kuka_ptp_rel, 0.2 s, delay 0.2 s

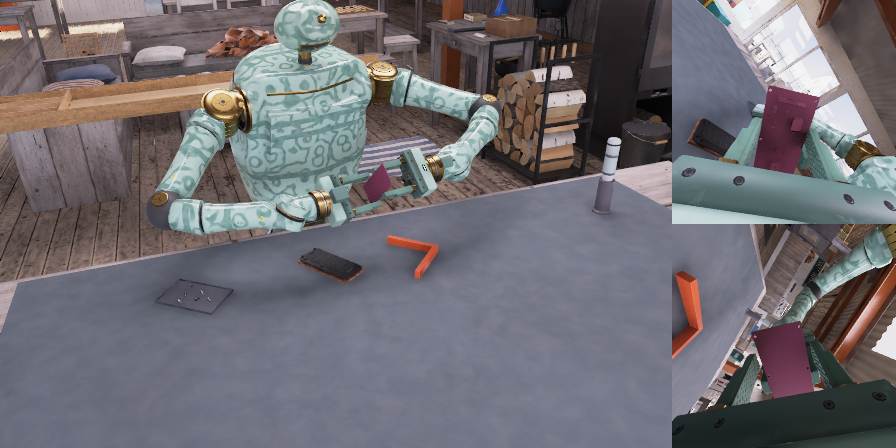R joints 64 48 -68 114 -39 34 129, 461 -11 926, 1 100 0, -71 0 70, 65. L joints 87 48 -89 109 -11 35 -70, 489 7 954, -2 -100 0, -71 1 70, 55. Torso joints 196. Base. Camera 1531 -666 1503, -78 41 -47, 49 87 -5

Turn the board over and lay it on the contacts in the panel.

R: PTP_REL {A1 -1.47, A2 4.46, A3 2.22, A4 0.11, A5 0.73, A6 4.75, A7 -4.15}
L: PTP_REL {A1 -0.08, A2 1.54, A3 0.16, A4 -0.06, A5 -0.56, A6 1.88, A7 -0.42}
L: GRIP(49.2)
